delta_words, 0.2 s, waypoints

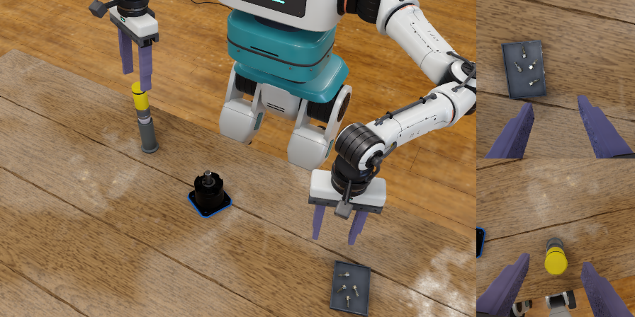R -234 705 894, -9 99 -8, -62 0 78, 70. L 195 816 533, -1 100 1, -99 -1 17, 60. Base. Camera 945, 0 74 67, 100 0 0

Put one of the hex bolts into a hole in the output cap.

R right 0 L right 29 down 27 near 19 tipaway 0 B500500500
